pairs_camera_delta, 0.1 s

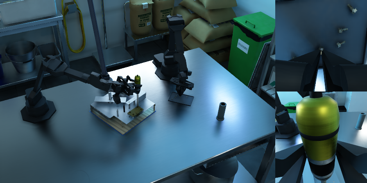R 5 -39 1763, 82 -5 57, 51 53 -68, 34. L 280 21 2032, 2 78 63, -87 -30 40, 2. Camera 1308, -1 -78 -63

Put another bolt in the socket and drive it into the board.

R: position x=+0 y=+0 z=+0 grip=-5 | L: position x=+0 y=+0 z=+0 rotation rx=+0.0 ry=-0.1 rz=+0.1 grip=-2
